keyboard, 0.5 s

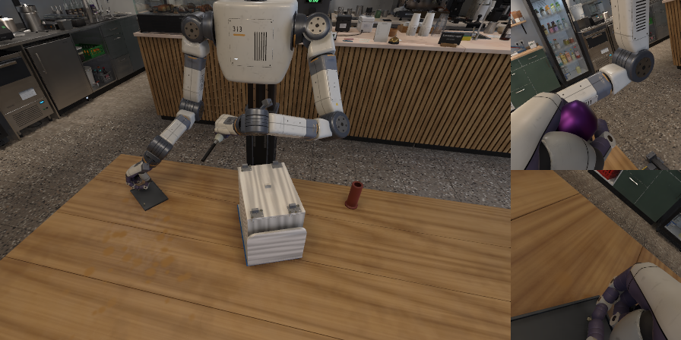R -471 700 761, -7 99 -9, -100 -6 6, 0, tips 18 41 105, 19 53 107, 7 44 67, -10 42 59, -21 40 54. L -101 476 813, -13 87 47, 84 35 -42, 0, tips 36 -65 101, 20 -35 71, 5 -35 70, -9 -32 64, -22 -31 61. Base. Camera 712, 0 62 79, 100 0 0

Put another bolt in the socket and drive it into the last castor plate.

R> d3 r30 s2 q7 l1 thumb 1 3 -3 index 1 -3 -2 middle 0 0 -2 ring 0 1 -2 little 0 0 -1
